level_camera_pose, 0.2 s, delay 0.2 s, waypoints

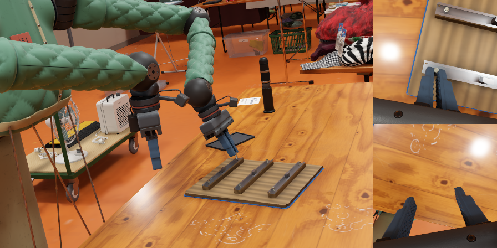R -139 434 1207, 0 100 -1, 13 -1 -99, 60. L 53 585 1596, 37 91 -16, -53 7 -84, 6. Camera 635, -4 29 96, 99 15 0
R465608552500600499513499401060 L513646649537591484447507416006

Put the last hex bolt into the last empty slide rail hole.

L514647649537591484447507415000
